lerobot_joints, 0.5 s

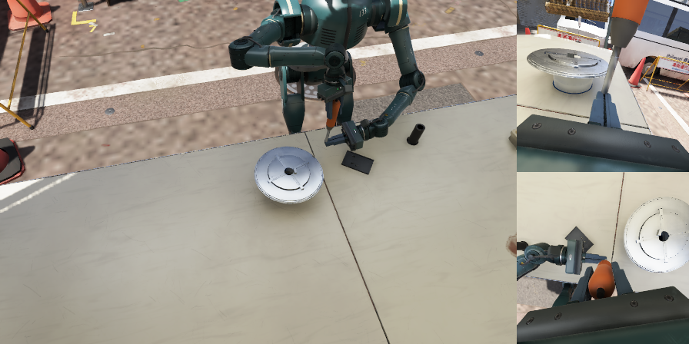R joints 104 44 -87 110 -87 88 -133, 464 -148 1025, 25 8 -97, 34 -94 0, 32. L joints 44 16 -63 79 -60 39 -78, 460 -139 857, 0 -99 -17, -100 0 0, 2. Torso joints 346. Base. Camera 1240 -597 1914, -55 13 -83, 22 97 0
{"right_j1.pos": 103.7, "right_j2.pos": 44.1, "right_j3.pos": -86.9, "right_j4.pos": 109.8, "right_j5.pos": -87.4, "right_j6.pos": 88.3, "right_j7.pos": -133.4, "right_grip.pos": 29, "left_j1.pos": 43.6, "left_j2.pos": 15.5, "left_j3.pos": -63.4, "left_j4.pos": 78.6, "left_j5.pos": -60.3, "left_j6.pos": 38.5, "left_j7.pos": -78.5, "left_grip.pos": 1, "t1.pos": 345.8, "forward.pos": 0.0, "left.pos": 0.0, "turn_left.pos": 0.0}

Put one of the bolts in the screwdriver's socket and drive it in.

{"right_j1.pos": 103.4, "right_j2.pos": 44.1, "right_j3.pos": -87.1, "right_j4.pos": 110.0, "right_j5.pos": -87.7, "right_j6.pos": 87.9, "right_j7.pos": -133.4, "right_grip.pos": 0, "left_j1.pos": 42.9, "left_j2.pos": 15.0, "left_j3.pos": -62.8, "left_j4.pos": 77.7, "left_j5.pos": -59.8, "left_j6.pos": 39.0, "left_j7.pos": -79.9, "left_grip.pos": 0, "t1.pos": 345.9, "forward.pos": 0.0, "left.pos": 0.0, "turn_left.pos": 0.0}
